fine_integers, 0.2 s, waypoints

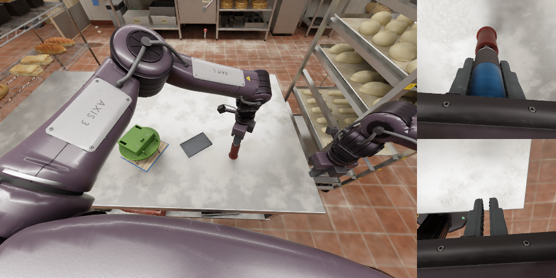R 409 -331 163, 0 0 -100, 17 -98 0, 7. L 524 -49 155, 0 0 -100, 97 -25 0, 34. Base. Head 10 55. Camera 128 9 696, 56 10 -82, 17 -98 0
40860,-33103,16295,31284,2724,-62,741,52439,-4898,15492,-24860,-19167,-45,3381,0,0,0,1742,9589

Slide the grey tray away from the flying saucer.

40852,-33051,16318,31240,2807,-21,870,52560,-4918,15108,-24888,-19155,-45,0,-3,21,-4,1719,9589
